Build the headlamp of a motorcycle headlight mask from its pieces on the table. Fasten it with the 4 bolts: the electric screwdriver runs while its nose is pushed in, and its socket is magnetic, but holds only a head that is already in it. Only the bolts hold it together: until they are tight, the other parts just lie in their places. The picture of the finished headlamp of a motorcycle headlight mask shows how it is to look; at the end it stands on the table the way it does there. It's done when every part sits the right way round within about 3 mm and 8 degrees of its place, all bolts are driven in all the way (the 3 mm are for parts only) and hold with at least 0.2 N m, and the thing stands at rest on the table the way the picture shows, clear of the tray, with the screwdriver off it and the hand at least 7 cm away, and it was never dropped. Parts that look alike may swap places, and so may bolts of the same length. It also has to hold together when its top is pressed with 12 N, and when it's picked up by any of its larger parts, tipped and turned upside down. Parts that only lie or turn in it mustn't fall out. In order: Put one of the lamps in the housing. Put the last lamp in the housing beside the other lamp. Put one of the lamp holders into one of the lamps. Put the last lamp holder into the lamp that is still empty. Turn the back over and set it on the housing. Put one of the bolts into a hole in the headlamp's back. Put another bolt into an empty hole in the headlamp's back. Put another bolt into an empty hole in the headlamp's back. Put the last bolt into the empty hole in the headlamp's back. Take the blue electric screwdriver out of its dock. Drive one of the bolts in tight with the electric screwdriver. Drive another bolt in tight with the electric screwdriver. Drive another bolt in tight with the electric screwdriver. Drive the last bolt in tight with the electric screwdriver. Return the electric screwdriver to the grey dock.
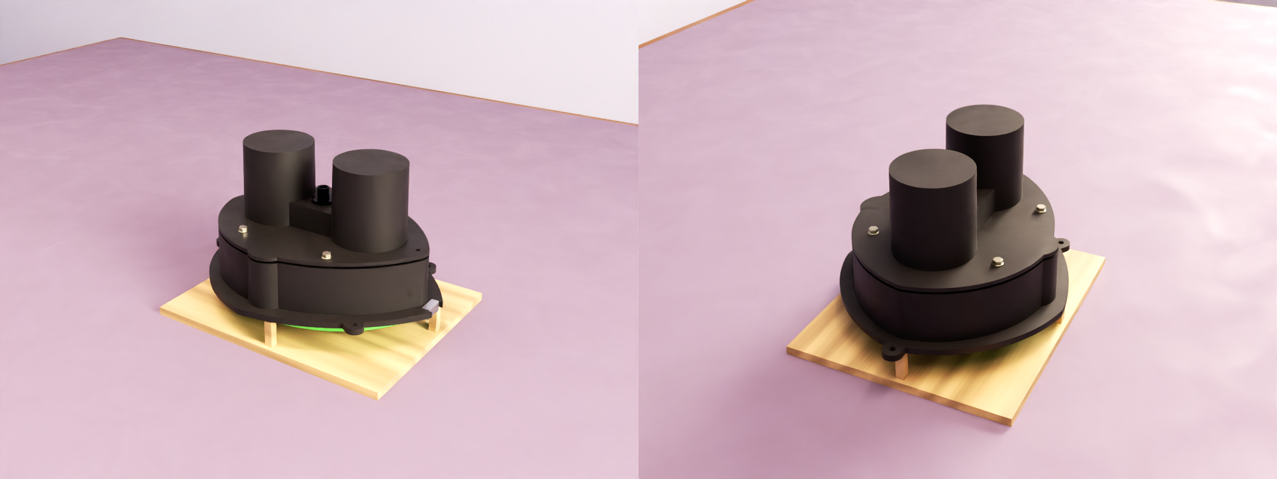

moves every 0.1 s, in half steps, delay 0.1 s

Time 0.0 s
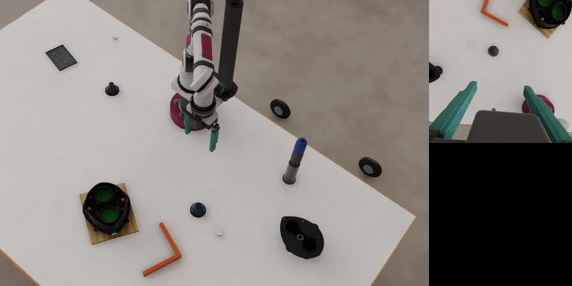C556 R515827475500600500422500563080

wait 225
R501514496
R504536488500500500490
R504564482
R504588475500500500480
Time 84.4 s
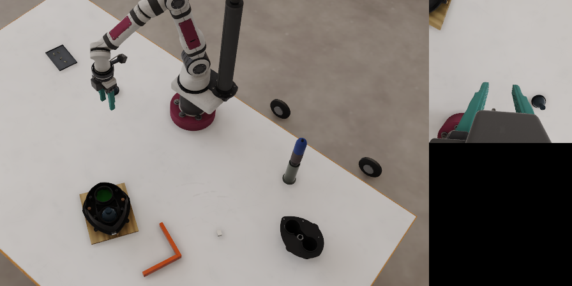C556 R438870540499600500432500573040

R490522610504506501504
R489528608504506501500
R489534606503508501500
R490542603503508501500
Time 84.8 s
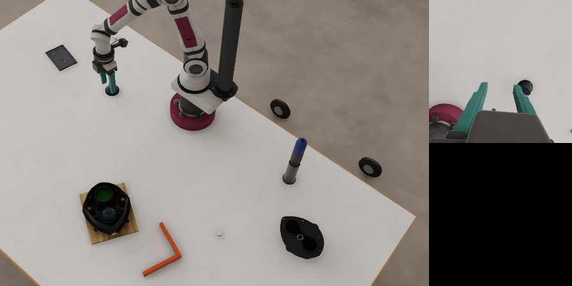C556 R436875562500600500435500576044

R490548599504508501500
R492558586504506499500
R494564568502506499500
R498558543503504501500
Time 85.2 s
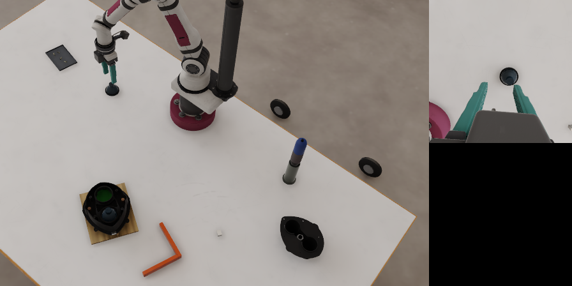C556 R434886581500600499439501579044

R500544523
R501524508504502501500
hold
hold
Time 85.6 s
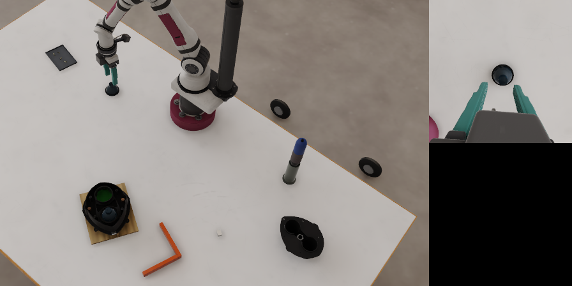C556 R434894585500600500441500581044

hold
hold
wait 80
R500502500500498500495
R499504503500484500500
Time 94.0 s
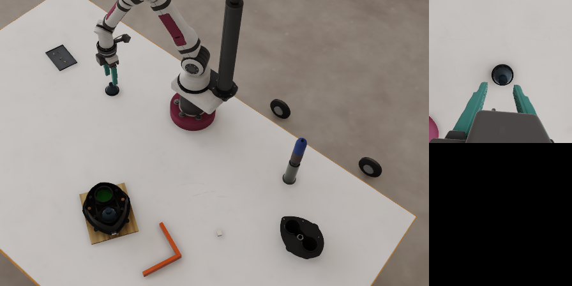C556 R434894585500600501441499581044

R499508503500466500489
R497514503498448501500
R497522503498438501500
R496526506500434500500
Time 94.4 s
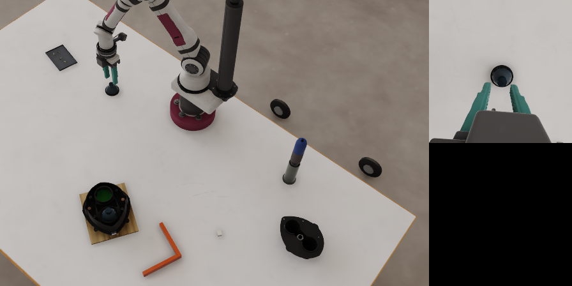C556 R434896585500600500421500561033

R498528505501440502500
R499526503501460502500
R501522502500480500500
R500514500
